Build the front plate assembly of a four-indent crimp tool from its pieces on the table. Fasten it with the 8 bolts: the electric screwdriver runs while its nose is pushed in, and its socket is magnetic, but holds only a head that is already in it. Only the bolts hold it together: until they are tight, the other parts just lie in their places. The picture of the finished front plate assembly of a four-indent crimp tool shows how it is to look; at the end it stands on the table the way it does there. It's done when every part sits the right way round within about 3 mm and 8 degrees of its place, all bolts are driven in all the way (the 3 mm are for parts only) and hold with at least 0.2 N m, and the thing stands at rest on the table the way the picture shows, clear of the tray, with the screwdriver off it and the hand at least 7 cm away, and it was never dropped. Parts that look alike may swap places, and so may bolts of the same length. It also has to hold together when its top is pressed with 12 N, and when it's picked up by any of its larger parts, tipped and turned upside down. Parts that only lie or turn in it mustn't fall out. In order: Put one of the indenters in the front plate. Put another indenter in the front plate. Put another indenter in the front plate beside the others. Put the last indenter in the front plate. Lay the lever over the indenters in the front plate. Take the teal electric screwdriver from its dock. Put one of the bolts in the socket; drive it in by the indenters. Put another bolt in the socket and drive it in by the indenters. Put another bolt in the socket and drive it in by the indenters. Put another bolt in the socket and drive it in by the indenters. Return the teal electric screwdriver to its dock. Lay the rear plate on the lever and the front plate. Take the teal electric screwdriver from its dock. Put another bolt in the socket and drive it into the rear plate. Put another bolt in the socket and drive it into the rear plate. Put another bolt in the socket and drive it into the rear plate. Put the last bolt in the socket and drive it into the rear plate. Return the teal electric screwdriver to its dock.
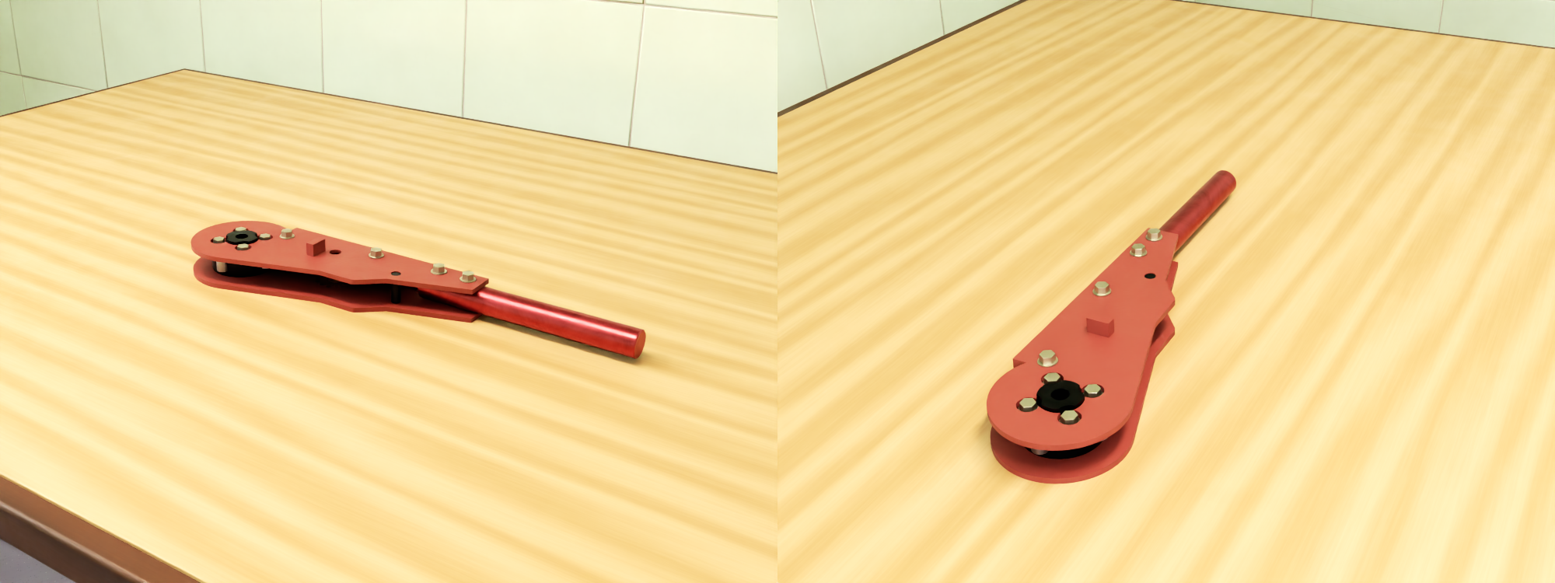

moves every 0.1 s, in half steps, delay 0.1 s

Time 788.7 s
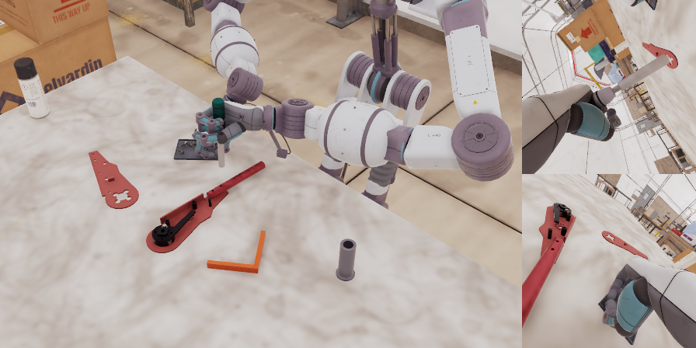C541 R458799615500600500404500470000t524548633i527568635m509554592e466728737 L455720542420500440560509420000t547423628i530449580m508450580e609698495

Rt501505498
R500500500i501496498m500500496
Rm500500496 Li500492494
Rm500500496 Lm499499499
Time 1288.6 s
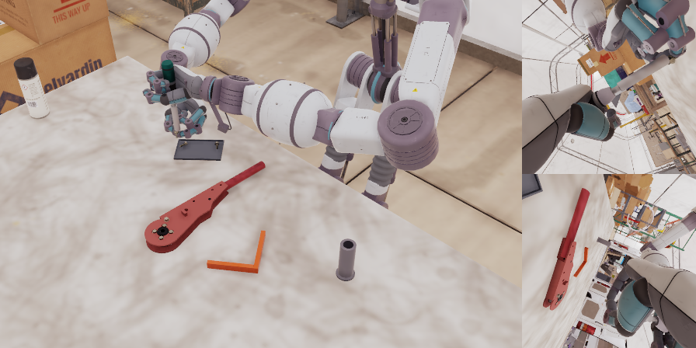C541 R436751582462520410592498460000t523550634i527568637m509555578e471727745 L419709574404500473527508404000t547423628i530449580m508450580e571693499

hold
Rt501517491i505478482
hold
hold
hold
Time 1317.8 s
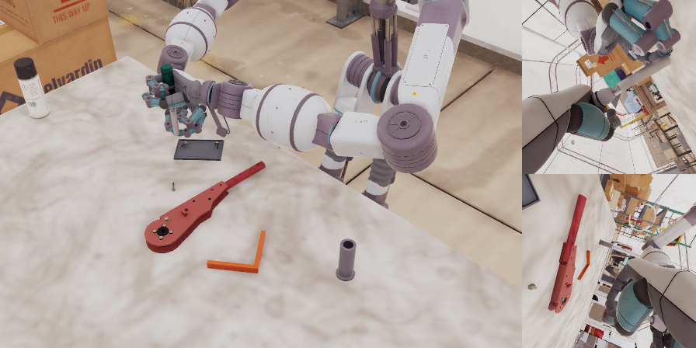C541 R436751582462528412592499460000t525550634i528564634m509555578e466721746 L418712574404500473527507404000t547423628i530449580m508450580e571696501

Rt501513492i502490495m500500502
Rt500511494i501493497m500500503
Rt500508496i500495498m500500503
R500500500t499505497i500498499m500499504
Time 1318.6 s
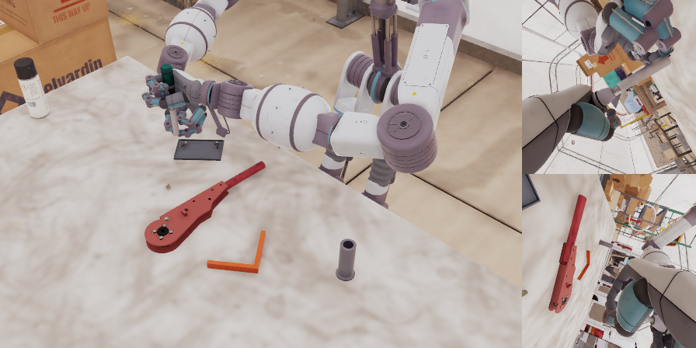C541 R436751582462528412592499460000t525549634i528565634m509554586e466721746 L418712574404500473527507404000t547423628i530449580m507450581e571696501

hold
Rm500500501
hold
hold
hold
hold
Lm500501498
hold
hold
hold
Lm499500499
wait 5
Lm501500500
hold
hold
hold
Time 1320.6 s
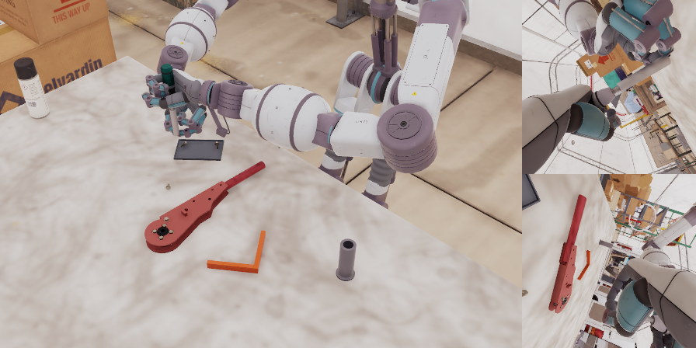C541 R436751582462528412592499460000t525549634i528565634m508554588e466721746 L418712574404500473527507404000t547423628i530449580m507450580e571696501

hold
hold
Lm500499499
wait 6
Lm499500499
Li502493493
hold
hold
hold
hold
L500498500m501500499
L500488500
L500476500i501492493
L500466500e492466490
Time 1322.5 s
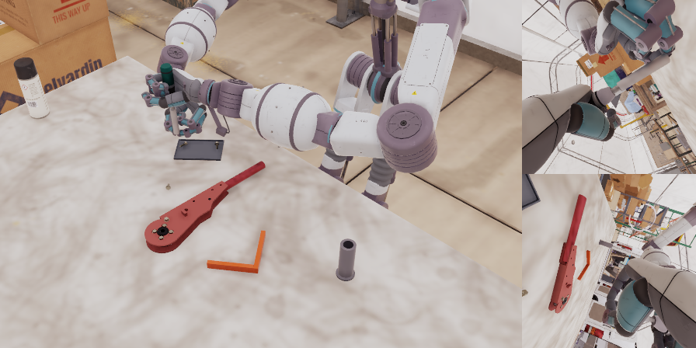C541 R436751582462528412592499460000t525549634i528565634m508554588e466721746 L418710574404499473527507404000t547423628i531449580m508450580e571694500

Rt500506497i500497499 L499466498m500500499
L499468498502498499500e492464490
Rt501507497i501496499m500500499 L500478500
Rt501507496i501496498 Li500492494
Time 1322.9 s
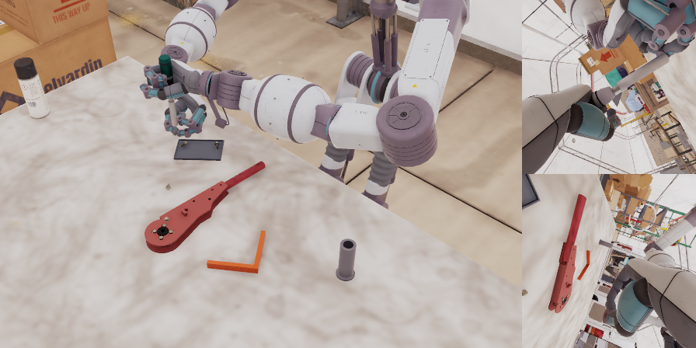C541 R436751582462528412592499460000t524549634i528565634m508554588e466721746 L418704574404500472528508404000t547423628i530449580m508450580e570690499

Rt501508496i501495498
Rt501508495m500500499 Lm499500499
Rt501509495i501494497
Rm500500499
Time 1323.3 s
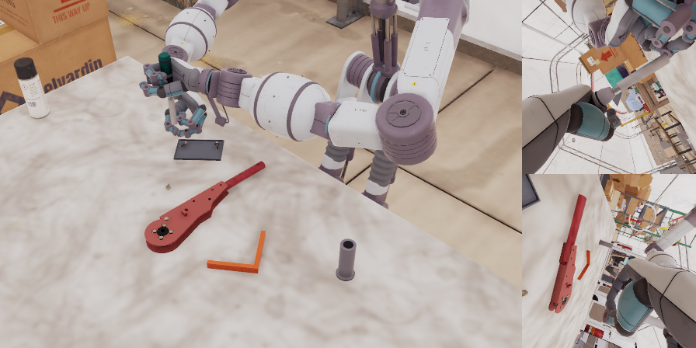C541 R436751582462528412592499460000t524550634i528565634m509554586e466721746 L418703574404499472528508404000t547423628i529448580m507450580e569688499

Rt501509495i501493497m500500499
Rt501510494m500500499
Ri501492496m500500499
Rt501511494m500500499
Ri502491495m500500498 Li502493493
Rt502512493 Lm501499500
Rt502513493i502490495
Ri501490494
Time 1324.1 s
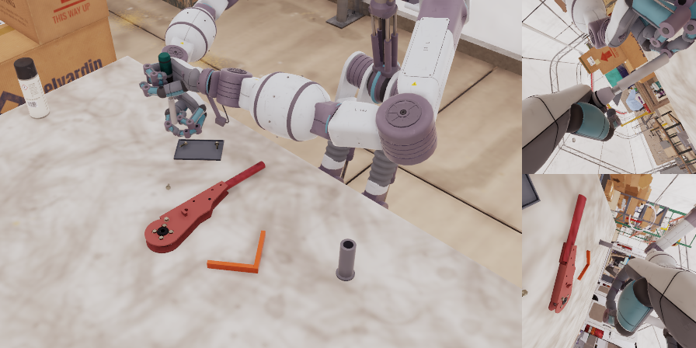C541 R436751582462528412592499460000t524550634i529564634m509554584e466721746 L418703574404499472528508404000t547423628i530449580m508450580e569688499

Rt502513492i501489494m500501499
Rt502514492
Ri502488493
Rm500500499
Rt502515491 Li500492494
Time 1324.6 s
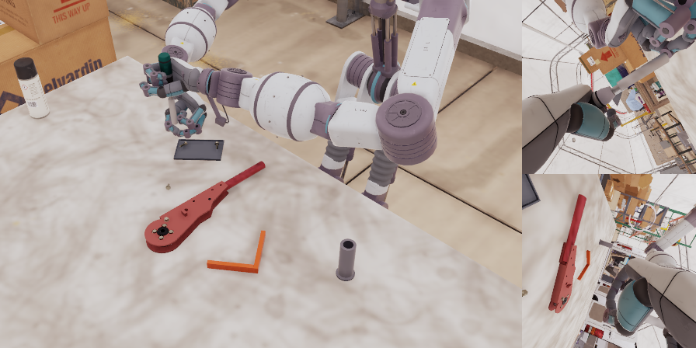C541 R436751582462528412592499460000t524550634i528564634m509555583e466721746 L418703574404499472528508404000t547423628i530449580m508450581e569688499

Ri502487493m500500499 Lm499500499
Ri503487492
Rm500500499
hold
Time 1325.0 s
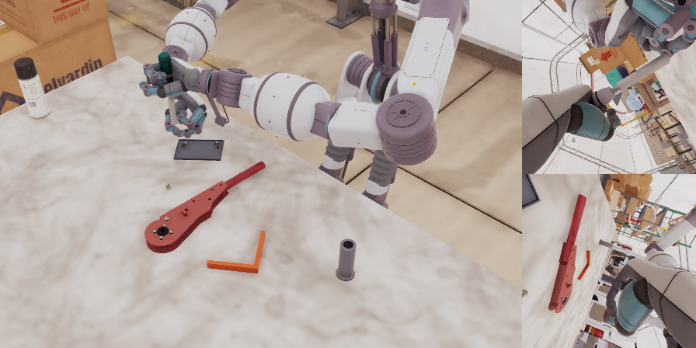C541 R436751582462528412592499460000t524551634i528564635m509555582e466721746 L418703574404499472528508404000t547423628i530448580m507450580e569688499

Rt503516491i503486492
Rt503517490i503486491 Li501493493
Rm500500499 Lm500500498
Rt503514492i503488493m501500500
Rt503517490i503485491m500500499
Lm501499499
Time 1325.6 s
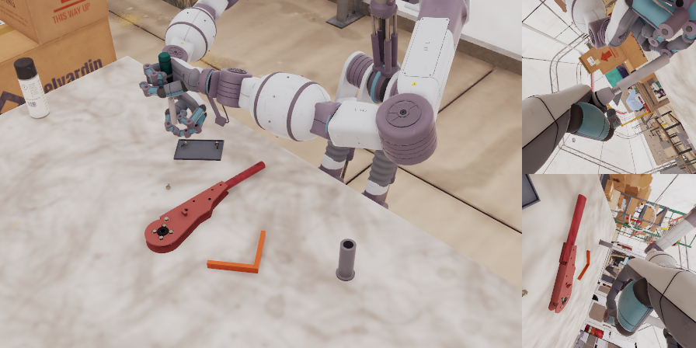C541 R436751582462528412592499460000t524551634i528564635m509555580e466721746 L418703574404499472528508404000t547423628i530448580m508450580e569688499

Rt503515492i503488493
Rt502514492m500500501
Li502493494
Rt503515492
Rt503517490i503486491
hold
Rt503516491i503486492
hold
Rt502513492i502488493 Li500493494m499500500
